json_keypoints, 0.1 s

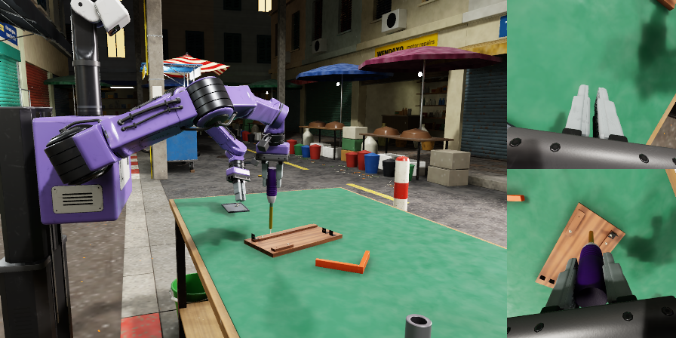R 554 35 983, 1 12 -99, -92 38 4, 31. L 520 419 848, 1 -47 -88, -80 -53 28, 11. Base. Camera 269 -1093 1203, 20 97 -15, 98 -20 0
{"right": {"points": [553.5, 21.0, 1102.0, 578.0, 25.3, 981.9, 530.7, 44.9, 983.9]}, "left": {"points": [518.8, 475.3, 954.2, 507.5, 410.6, 852.5, 532.5, 427.3, 843.9]}, "base": [0.0, 0.0, 0.000]}

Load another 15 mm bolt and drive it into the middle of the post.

{"right": {"points": [561.0, 8.9, 1086.7, 580.8, 4.3, 966.6, 542.4, 20.3, 966.9]}, "left": {"points": [520.9, 521.8, 958.9, 513.6, 479.0, 846.1, 530.3, 502.6, 839.9]}}
